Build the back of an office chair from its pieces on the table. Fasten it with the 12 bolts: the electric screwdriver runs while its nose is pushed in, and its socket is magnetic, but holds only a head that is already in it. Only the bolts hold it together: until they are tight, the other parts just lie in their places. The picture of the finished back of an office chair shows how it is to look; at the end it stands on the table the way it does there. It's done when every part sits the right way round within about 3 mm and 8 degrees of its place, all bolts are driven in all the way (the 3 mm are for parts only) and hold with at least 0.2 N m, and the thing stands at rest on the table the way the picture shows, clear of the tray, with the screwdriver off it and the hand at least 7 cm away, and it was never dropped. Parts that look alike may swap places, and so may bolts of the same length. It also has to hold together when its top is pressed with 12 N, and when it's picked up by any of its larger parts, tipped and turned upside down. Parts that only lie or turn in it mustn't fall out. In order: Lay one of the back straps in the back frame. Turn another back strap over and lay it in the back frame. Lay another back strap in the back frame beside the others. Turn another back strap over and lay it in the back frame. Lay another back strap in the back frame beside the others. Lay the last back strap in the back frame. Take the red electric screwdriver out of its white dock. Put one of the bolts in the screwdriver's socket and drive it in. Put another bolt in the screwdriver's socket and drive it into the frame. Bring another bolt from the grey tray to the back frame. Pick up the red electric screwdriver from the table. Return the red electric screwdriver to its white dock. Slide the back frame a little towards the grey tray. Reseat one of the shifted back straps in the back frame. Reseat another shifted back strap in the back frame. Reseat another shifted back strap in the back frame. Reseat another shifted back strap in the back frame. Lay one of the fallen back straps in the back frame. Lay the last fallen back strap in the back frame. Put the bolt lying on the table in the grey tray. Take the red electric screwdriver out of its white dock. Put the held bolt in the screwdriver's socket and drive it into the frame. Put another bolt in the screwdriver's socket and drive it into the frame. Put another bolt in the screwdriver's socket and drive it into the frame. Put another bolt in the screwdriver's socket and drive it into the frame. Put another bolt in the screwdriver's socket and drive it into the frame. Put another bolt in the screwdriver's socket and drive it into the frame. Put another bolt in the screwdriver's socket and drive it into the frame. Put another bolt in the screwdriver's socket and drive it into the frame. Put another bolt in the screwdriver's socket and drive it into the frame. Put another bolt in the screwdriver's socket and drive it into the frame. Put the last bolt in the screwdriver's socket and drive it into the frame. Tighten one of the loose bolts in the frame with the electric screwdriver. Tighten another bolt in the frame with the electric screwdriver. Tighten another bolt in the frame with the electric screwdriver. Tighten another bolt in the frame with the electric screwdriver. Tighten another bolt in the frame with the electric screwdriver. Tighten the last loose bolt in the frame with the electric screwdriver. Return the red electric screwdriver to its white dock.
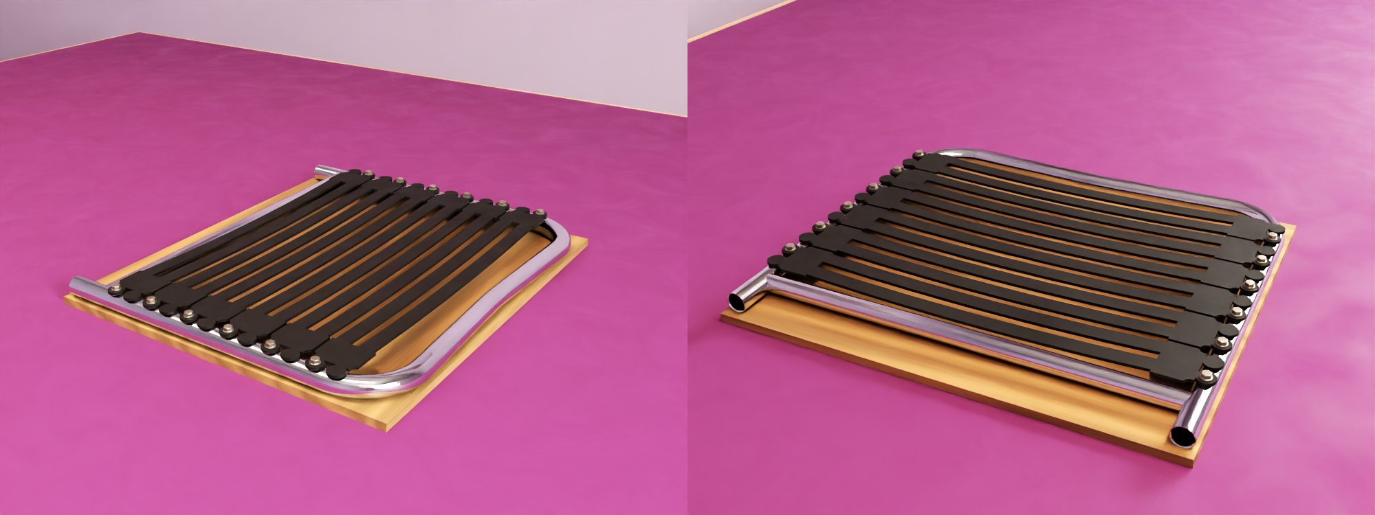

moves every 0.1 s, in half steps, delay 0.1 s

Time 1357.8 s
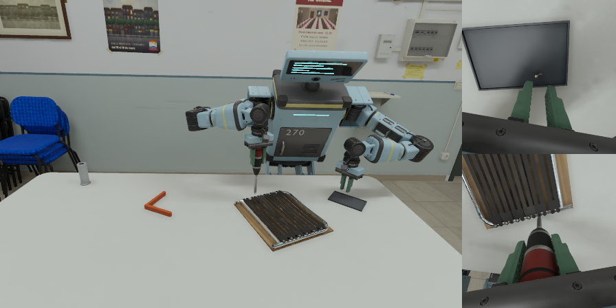C522 R534619507500600501408500460037e468581542 L642658522501600501443500582020e718607531

L500500500500482500500
L498502498500464500500
L496504498500448500500e494508498
Re498494500 L494504498500440500500
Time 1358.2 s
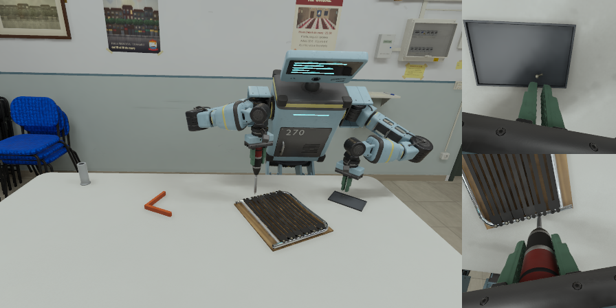C522 R534619507500600501408500460037e468581542 L642658522500600501431500572008e718608532

L494504498500436500500
L496504498500432500500
L498506498500432500500
L496506498500432500500
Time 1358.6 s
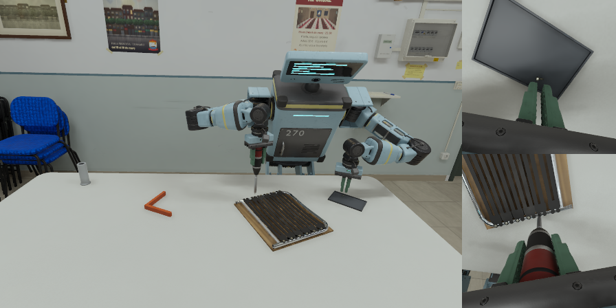C522 R534619507500600501408500460037e468581542 L641659522500600501405500531008e717612532

L494504498500432500500e492514505
L496504498500432500500
L496504498500432500500
L496506498500434500500
